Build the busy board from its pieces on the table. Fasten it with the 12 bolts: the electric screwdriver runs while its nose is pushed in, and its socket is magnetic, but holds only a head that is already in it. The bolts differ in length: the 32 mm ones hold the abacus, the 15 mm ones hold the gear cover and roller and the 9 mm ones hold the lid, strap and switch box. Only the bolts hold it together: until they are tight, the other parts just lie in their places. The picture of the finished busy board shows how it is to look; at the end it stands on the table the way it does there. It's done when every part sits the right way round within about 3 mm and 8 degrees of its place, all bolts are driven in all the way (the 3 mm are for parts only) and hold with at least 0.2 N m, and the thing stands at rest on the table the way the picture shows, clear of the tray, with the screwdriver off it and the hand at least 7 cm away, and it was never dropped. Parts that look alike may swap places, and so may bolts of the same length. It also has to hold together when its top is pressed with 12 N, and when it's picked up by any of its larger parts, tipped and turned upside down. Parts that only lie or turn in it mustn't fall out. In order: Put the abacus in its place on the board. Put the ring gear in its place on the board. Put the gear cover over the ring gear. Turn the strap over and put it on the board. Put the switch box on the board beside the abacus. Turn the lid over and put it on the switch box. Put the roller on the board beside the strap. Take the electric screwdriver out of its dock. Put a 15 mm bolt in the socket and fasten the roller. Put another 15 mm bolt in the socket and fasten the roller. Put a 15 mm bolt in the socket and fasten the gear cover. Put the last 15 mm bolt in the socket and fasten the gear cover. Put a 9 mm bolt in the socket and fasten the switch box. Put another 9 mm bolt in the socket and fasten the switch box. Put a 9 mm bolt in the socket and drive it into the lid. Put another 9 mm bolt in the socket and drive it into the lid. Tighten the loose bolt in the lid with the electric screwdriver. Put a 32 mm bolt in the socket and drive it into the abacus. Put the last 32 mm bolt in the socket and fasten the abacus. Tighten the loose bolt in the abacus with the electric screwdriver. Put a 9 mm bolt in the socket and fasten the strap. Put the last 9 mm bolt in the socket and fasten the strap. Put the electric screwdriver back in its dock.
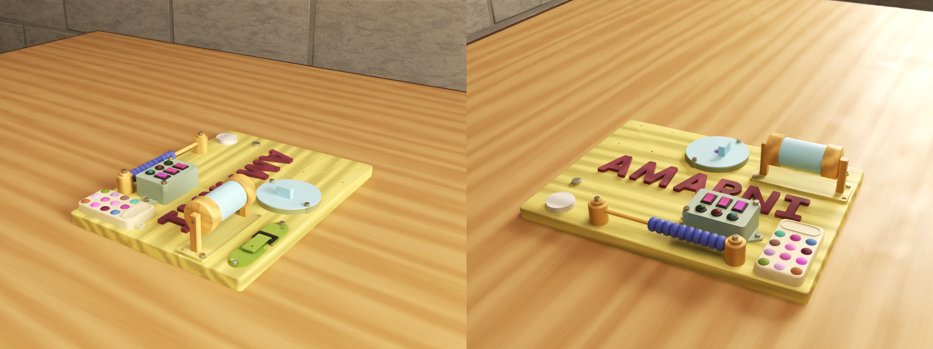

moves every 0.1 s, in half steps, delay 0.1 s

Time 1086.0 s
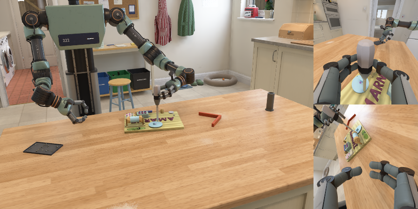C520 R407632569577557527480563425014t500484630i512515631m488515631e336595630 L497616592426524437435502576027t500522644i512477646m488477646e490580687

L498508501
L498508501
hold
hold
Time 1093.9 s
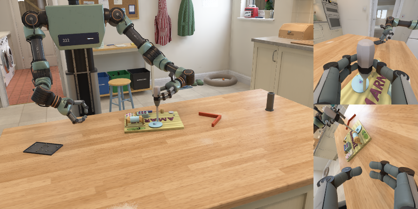C520 R407632569577557527480562424014t500484630i512515631m488515631e336595630 L497617592426523437435502576027t500522644i512477646m488477646e490580686

hold
hold
hold
hold
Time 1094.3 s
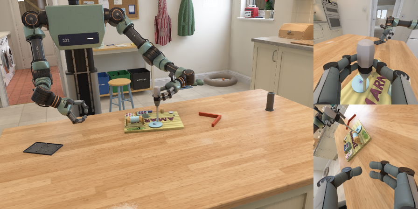C520 R407632569577557527480563425014t500484630i512515631m488515631e336595630 L497617592426523437435502576027t500522644i512477646m488477646e490580685

hold
hold
hold
hold
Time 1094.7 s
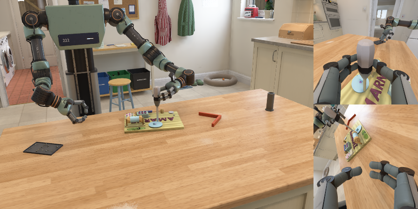C520 R407632569577557527480562425014t500484630i512515631m488515631e336595630 L497617592426523437435502576027t500522644i512477646m488477646e490580685

L499506502
hold
hold
hold
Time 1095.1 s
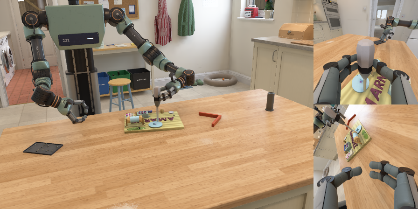C520 R407631569577557527480562424014t500484630i512515631m488515631e336595630 L497618592426523437435502576027t500522644i512477646m488477646e490580685

hold
hold
L497502503
L497498503
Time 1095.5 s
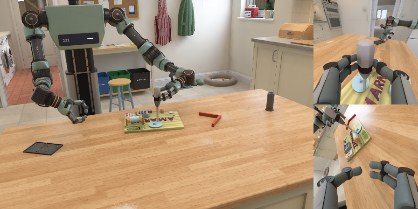C520 R407632569577557527480563425014t500484630i512515631m488515631e336595630 L497618592426523437435502576027t500522644i512477646m488477646e490580685

L497498503
L498500501
hold
hold
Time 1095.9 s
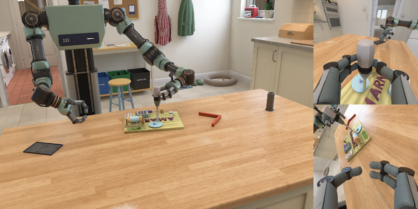C520 R407632569577557527480562424014t500484630i512515631m488515631e336595630 L497617592426523437435502576027t500522644i512477646m488477646e490580686

hold
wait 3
L497500503500496500500
L497498503500490500500
L497498503500490500500
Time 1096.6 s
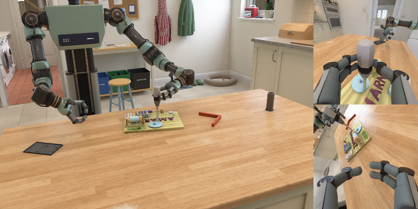C520 R407632569577557527480563425014t500484630i512515631m488515631e336595630 L497617592427523436434502575027t500522644i512477646m488477646e490580687

L497496503500492500500
hold
hold
L496494501
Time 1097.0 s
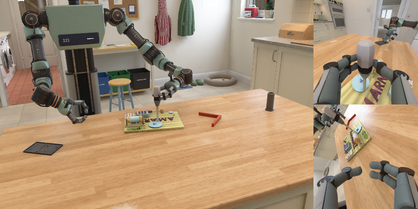C520 R407632569577557527480563425014t500484630i512515631m488515631e336596630 L497617593431523432430502572027t500522644i512477646m488477646e490581691

hold
L498492501
hold
L498490501
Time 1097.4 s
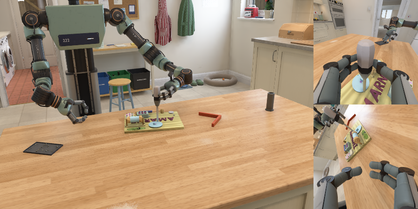C520 R407632569577557527480563425014t500484630i512515631m488515631e336596630 L497617592431524432430502572027t500522644i512477646m488477646e490581691

hold
L495492503
L497494503
L498492501500498500500
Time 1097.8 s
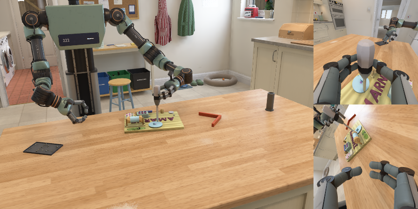C520 R407632569577557527480563425014t500484630i512515631m488515631e336596630 L497616592431523432430502572027t500522644i512477646m488477646e490580692

L498490501
hold
hold
hold
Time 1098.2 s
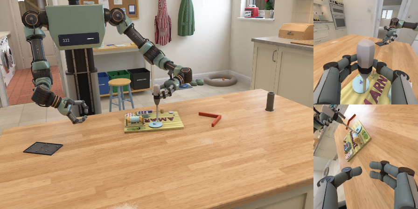C520 R407632569577557527480563425014t500484630i512515631m488515631e336595630 L497615593431523431430502571027t500522644i512477646m488477646e490580693

hold
hold
L498496501
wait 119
R496498499502502501500 L498492501
R486496490506514508500 L496478501
R477494479512528516500t500501500i500499500m500499500 L496458501
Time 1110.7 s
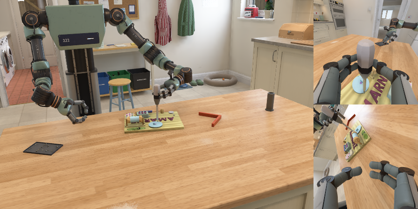C520 R407632569577558526478563426014t500484630i512515631m488515631e336595630 L497614592431523431430502571027t500522644i512477646m488477646e490580693

R470492473519538522500 L497436503
R465492468522546527500 L493420502
R462492463523550529500 L478416498497502505500
R465492462524548527500 L458424493495502511500
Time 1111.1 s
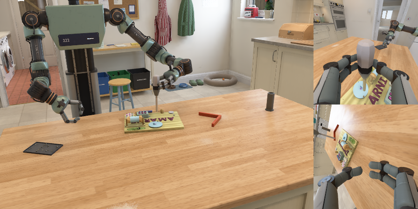C520 R400631562572568513447566447013t500485630i512514631m488514631e333596631 L496600592431523431430502571027t500521644i512477646m488477646e494576698

R465490462524548527500 L439434488494502515500
R465490462523550529500 L423446486491502518500
R466492464523550529500 L417452486490502520500
R467490462523550529500i500499499m500499499 L416452490490504520500
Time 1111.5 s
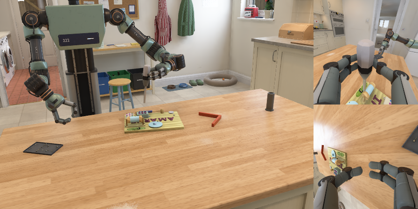C520 R392629554558581502420558484013t500485630i512514631m488514631e333595628 L482587589428511432431497572027t500521644i512477646m488477646e494576702

R469492463525548530500t500501500i500499500m500499500 L418452489490504520500
R469492461524548527500 L421454487492502521500
R468492458523550529500 L419454487492502521500
R467492460523548529500i500499500 L421456487490504520500
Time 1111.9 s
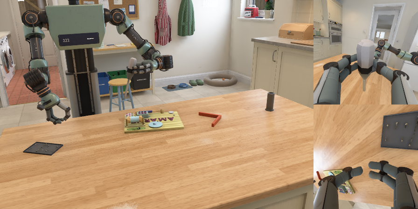C520 R385628545540592500411539525011t500485630i512514631m488513631e337592621 L464577586426496433433491574027t500521644i512477646m488477646e487583701

R467490460524548527500 L419456487490504520500
R465492462523548529500 L421456487491502518500
R465492462523550529500 L425458488491502518500
R466494464522548527500m500499500 L432462490493504517500
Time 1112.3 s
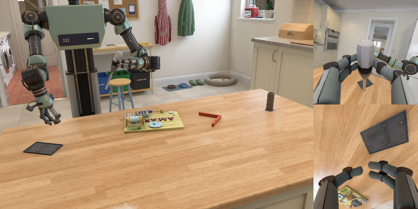C520 R378626536520598506422512561011t500486630i512513631m488513631e341584609 L447568583427480435437486576027t500521644i512477646m488477646e474592697

R469494467519540524500t500501500 L446468494494502513500
R478496475514530518500 L464478497496502507500
R487496488508518510500 L481488501
L495494503499500502500
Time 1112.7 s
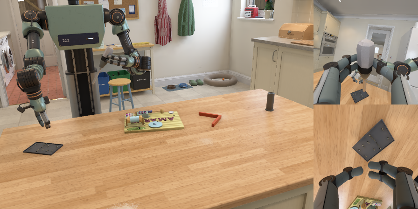C520 R372626530508598516442492581009t500486630i512513631m488513631e343572597 L437562581428472437439484578027t500521644i512477646m488477646e461597692

R499496504
hold
hold
hold
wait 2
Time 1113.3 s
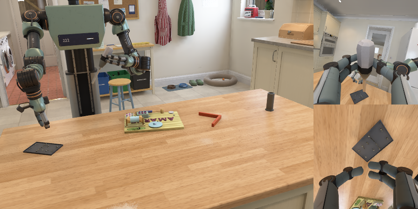C520 R372626530507598516442491581009t500486630i512513631m488512631e343572597 L437562581428471437439483577027t500521644i512477646m488477646e460597692

R499506502 L497504503
R499520502e503516497 L497518503e499522496
R499534504e501538496 L498534501e502542494
R499546504e501552498 L499546502e502556494
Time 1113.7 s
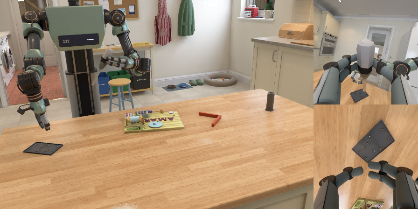C520 R372629530507599516442492581009t500486630i512513631m488512631e343573596 L437566581428471437439483577027t500521644i512477646m488477646e460599693

R499552502e501554496 L499550502e502558494
R498556501e501558496 L499554502e502564494
R498554501e502562494 L497554503e502568494
R498544501e502558492 L497546503e503566495
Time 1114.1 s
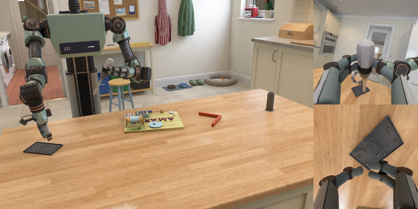C520 R372642530508599515442492581009t500486630i512513631m488512631e343584597 L437578581428471437439483578027t500521644i512477646m488477646e460609693

R499534502e504550493 L499534502e506558493
R499522502e504538493 L499520502e508544494
hold
hold
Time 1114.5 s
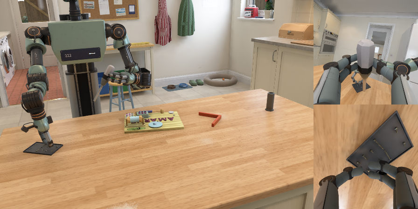C520 R372649530507598516442491581009t500486630i512513631m488512631e343594597 L437585581428471437439483577027t500521644i512477646m488477646e460619692

hold
hold
hold
hold
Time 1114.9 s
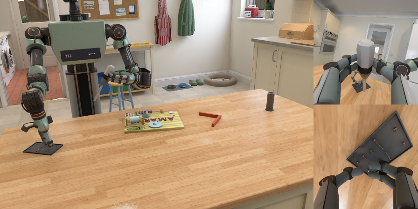C520 R372648530507598516442491581009t500486630i512513631m488512631e343594597 L437584581428471437439483577027t500521644i512477646m488477646e460620692

hold
hold
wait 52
R498500501i500499500m500499500
R492512498500504500500t500502499i500498499m500498499
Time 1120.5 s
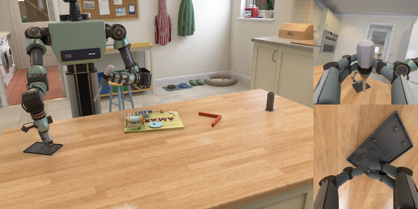C520 R372648530507598516442491581009t500486630i512513631m488512631e343594597 L437585581428471437439483577027t500521644i512477646m488477646e460620692

R489524495500508500500t500505497i500496498m500496498
R492526498500506500500t500507496i500495497m500495497
R496520501500504500500t500505497i500496498
R498510501t500497502i500501501m500502501
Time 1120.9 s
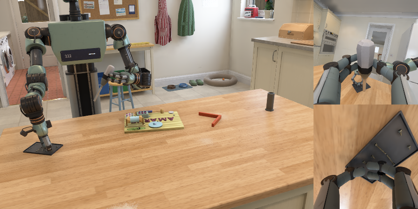C520 R370653529508598516445491583000t500492627i512509629m488508629e342594596 L437585581428471437439483577027t500521644i512477646m488477646e460620692

Ri500503502
Rt500496503m500503502
hold
hold
hold
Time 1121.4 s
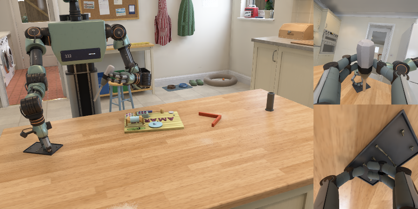C520 R370655529508598516446491584006t500488629i512511630m488511630e342593596 L437585581428471437439483577027t500521644i512477646m488477646e460620692

hold
R499498502
R499500502
R499502502
R499504504
R499504504
R499504502
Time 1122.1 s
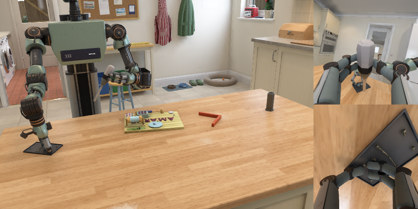C520 R370655529508598516446491584006t500488629i512511630m488511630e342593596 L437585581428471437439483577027t500521644i512477646m488477646e460620692

R499498502
Ri500500501
hold
hold
